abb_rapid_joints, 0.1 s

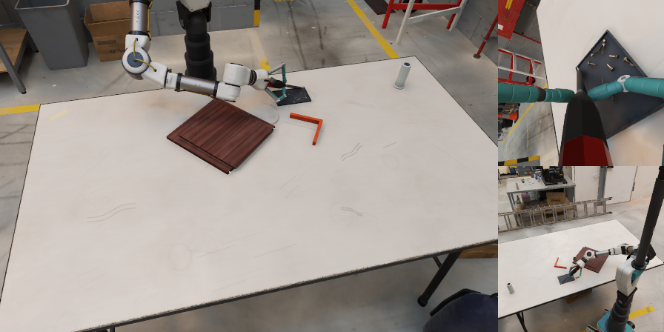R joints 46 34 -71 88 -75 37 -65, 515 137 801, 8 86 -50, -7 -50 -86, 18, tips 0 -15 166, 14 8 166, -13 8 166. Torso joints 333. Base. Camera 1477 -755 1783, -53 38 -76, 58 82 1
MoveAbsJ [46.0,34.1,-70.6,87.6,-74.6,37.2,-64.5], vmax, fine, tool0;
g_MoveTo 17.9;
Set_thumb [0.0,-14.5,165.7];
Set_index [14.2,7.6,165.7];
Set_middle [-13.2,7.9,165.7];
Set_torso [332.8];
Set_base [0.0,0.0,0.0];

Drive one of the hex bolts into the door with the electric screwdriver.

MoveAbsJ [42.3,33.4,-68.0,86.1,-71.0,37.1,-71.0], vmax, fine, tool0;
g_MoveTo 3.3;
Set_thumb [0.0,-3.4,158.9];
Set_index [-1.0,-2.2,155.7];
Set_middle [-2.3,-0.1,158.7];
